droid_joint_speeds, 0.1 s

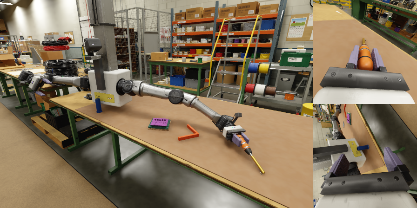R joints 105 80 -87 117 -26 76 5, 364 -281 234, -20 84 -50, 44 -38 -82, 92. L joints 32 92 -103 28 -94 -46 60, 220 1018 60, 80 60 -10, 60 -80 0, 31. Torso joints 113. Base. Camera 1053 982 537, -83 -44 -35, -46 89 -2

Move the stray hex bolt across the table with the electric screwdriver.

[0.00, 0.01, 0.00, 0.01, 0.00, 0.00, 0.00, 0.02, -0.02, 0.00, -0.01, 0.00, -0.04, -0.09, 0.04, 1.00, 0.000, 0.000, 0.000, 0.00]
